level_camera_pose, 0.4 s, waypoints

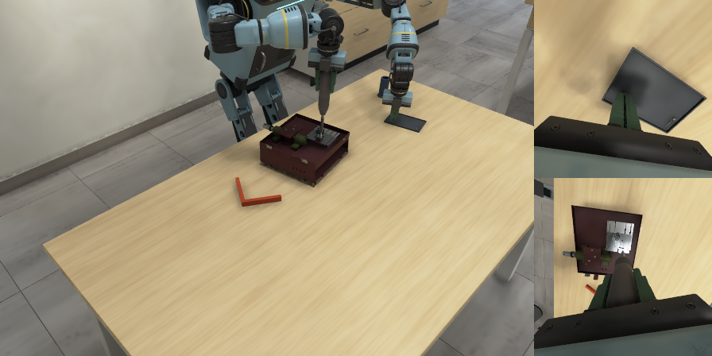R 184 697 1346, 0 100 0, 96 0 -27, 36. L 515 993 1641, 0 100 0, 97 1 -25, 2. Base. Camera 1768, 0 62 78, 100 0 0
R546674586500600500596500473036 L629748660500600500597501475002 B500500500

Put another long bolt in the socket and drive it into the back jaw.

R546675587500600500596500473000 L629748660500600500597500475000
